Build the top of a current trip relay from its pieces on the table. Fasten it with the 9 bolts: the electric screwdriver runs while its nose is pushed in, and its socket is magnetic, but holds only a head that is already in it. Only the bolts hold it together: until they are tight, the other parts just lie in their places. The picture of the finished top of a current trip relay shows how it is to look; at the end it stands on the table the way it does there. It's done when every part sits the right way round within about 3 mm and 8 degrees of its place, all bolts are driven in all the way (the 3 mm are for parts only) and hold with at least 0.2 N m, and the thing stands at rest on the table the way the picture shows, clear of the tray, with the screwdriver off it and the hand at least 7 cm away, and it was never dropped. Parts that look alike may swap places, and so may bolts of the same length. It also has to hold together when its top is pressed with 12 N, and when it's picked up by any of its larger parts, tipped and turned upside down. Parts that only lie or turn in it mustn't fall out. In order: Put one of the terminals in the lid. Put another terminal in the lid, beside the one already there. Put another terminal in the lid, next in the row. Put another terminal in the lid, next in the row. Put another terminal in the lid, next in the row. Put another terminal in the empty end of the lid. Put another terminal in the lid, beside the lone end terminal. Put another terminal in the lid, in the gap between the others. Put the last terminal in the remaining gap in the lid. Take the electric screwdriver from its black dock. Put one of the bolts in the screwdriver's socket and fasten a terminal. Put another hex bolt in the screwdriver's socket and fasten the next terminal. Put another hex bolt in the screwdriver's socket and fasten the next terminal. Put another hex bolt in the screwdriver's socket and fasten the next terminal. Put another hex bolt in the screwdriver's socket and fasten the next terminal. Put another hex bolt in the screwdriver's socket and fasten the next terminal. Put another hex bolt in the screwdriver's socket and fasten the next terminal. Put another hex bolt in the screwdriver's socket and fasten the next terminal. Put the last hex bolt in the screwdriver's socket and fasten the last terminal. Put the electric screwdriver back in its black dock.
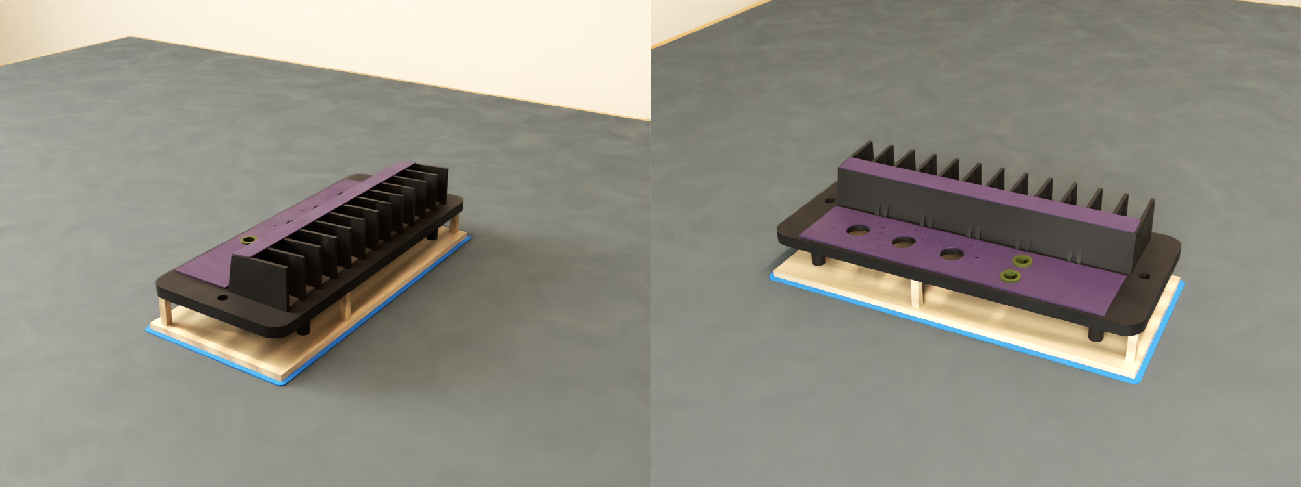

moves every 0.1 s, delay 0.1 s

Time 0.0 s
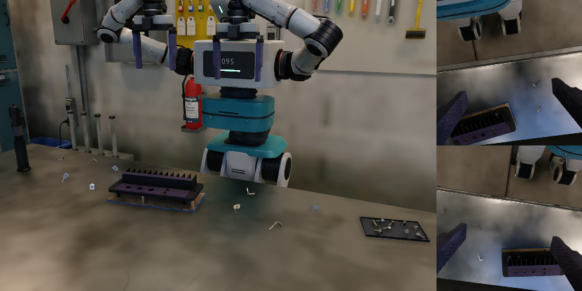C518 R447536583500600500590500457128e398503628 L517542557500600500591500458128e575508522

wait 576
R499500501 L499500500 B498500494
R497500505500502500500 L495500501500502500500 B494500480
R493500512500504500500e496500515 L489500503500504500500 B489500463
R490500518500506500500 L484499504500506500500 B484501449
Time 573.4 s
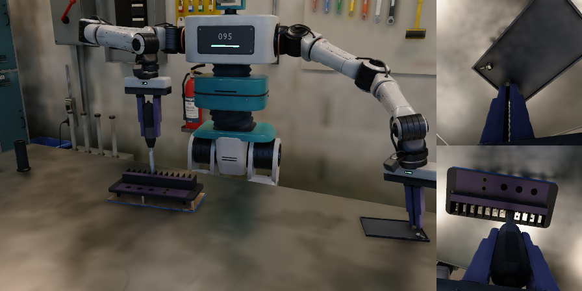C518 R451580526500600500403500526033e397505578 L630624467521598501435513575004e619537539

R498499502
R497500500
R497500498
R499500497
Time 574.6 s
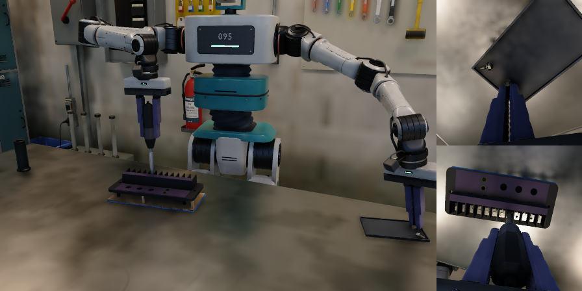C518 R450581526501600500403501526033e396505579 L630624467521598501435513575004e619537539

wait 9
R500500500 L500496500
R500502500 L499492500
R500503500 L495488502500501501500
R500502500 L489486505502502502500
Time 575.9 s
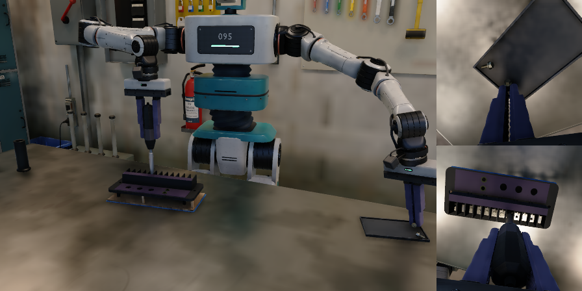C518 R450582526501600500403501526033e396506578 L629621468521598500436513576004e621535540

R500502501 L477487510504504504500
R500503501 L466490514505506507500e505493503
R500504501 L458494518506508508500
L453498520507509510500
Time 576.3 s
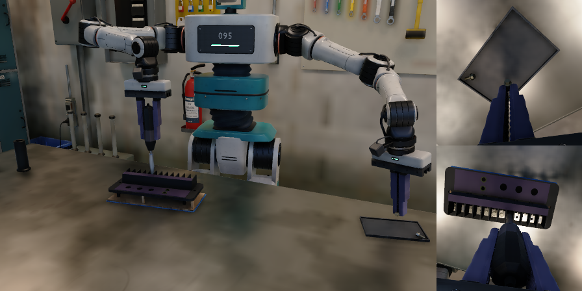C518 R450582526501600499403501526033e396505578 L615616474512599505442503582004e623533541

R501504501 L452499521507509510500
L452497521506510511500
L451496522506510511500
L451495521506509511500
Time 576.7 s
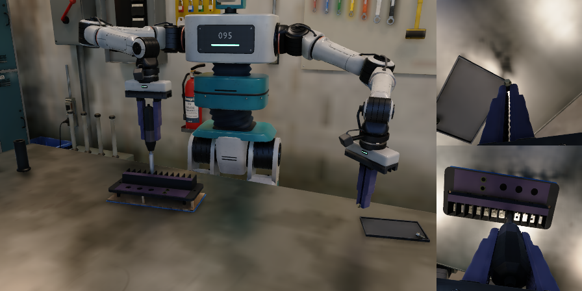C518 R450583526500600499403500526033e396506578 L594615483498599514456487589004e623534542

L450494520505509511500
R500503500 L450495519505509511500
R500504500 L451496519504509511500
L452496519504509512500
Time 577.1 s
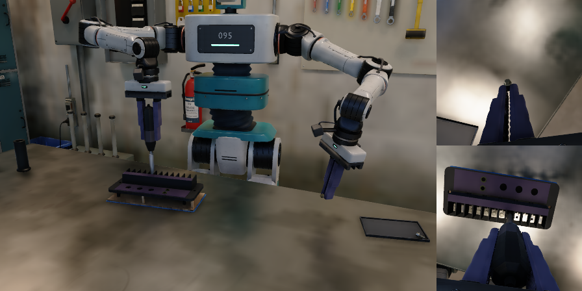C518 R450583526500600499403501526033e396506578 L571613492485596522472475593004e621537541

L452496520504509512500
R500503501 L453495520503508512500
L453495520503508512500
R500503501 L452494519502509513500
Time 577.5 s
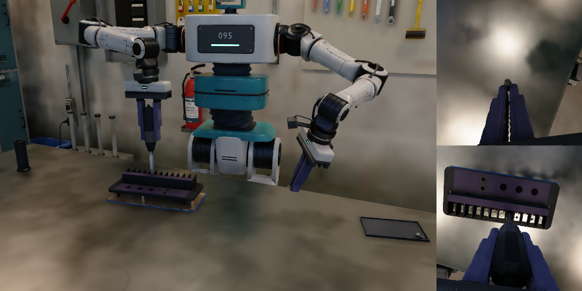C518 R450583526500600499403501526033e396506578 L550611501471591529490467594004e617541539

L451494519502508513500
L451494520502508513500
R500503501 L452494519501508513500
L453494518501507513500
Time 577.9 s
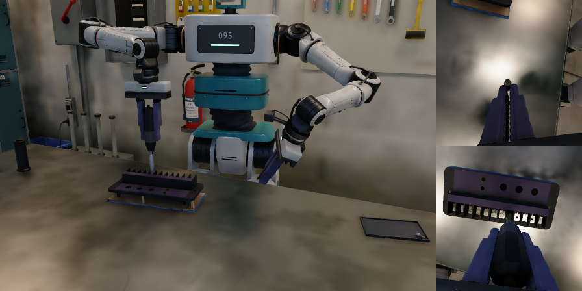C518 R450583526500600499403501526033e396506578 L528608509458583536509465593004e610546538

R500504501 L453495520501507513500
L452495521500507513500
L451495521499506513500
L452495521499506513500
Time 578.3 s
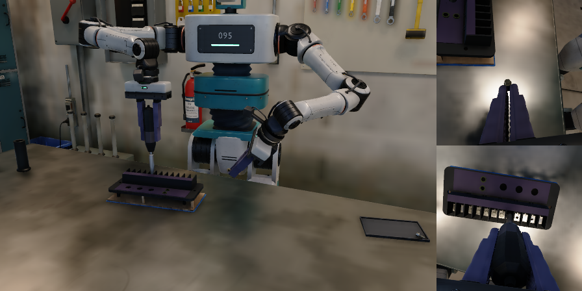C518 R450583526500600499403501526033e396506578 L507606519447574541526468591004e602552537

L452494519500506514500
L452494517500506514500
R500504501 L452494516499505514500
L453493516498505514500
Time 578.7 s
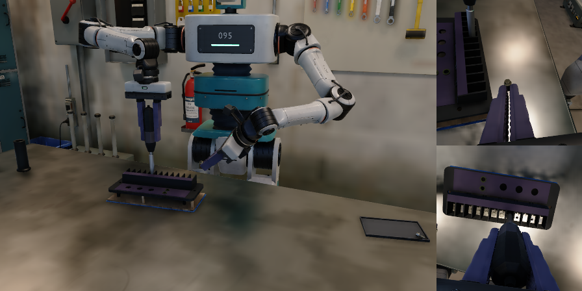C518 R450584526500600499403501526033e396506578 L485603527436561547541476588004e591559537

L456494516498504513500
L461495515498503511500
L471496512498502508500
L483497507499501505500
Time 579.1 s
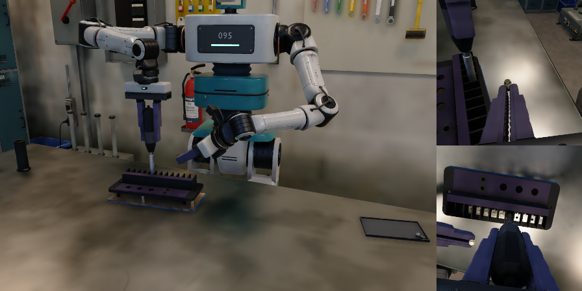C518 R450584526501600499403501526033e396506578 L468601534430552549549486586004e580563539

L493499503
L498500501500500501500
hold
hold
